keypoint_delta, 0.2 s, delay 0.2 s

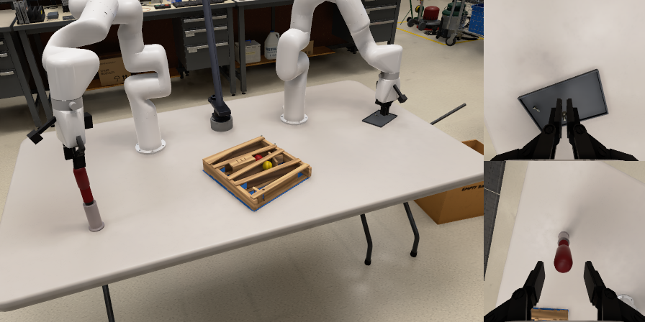R -493 571 956, -11 99 -9, -65 0 76, 58. L 607 777 1623, 1 100 -3, -92 0 -40, 6. Camera 833, -2 53 85, 100 4 0

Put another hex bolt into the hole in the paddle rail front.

R500500500 L501493499505499503494499498
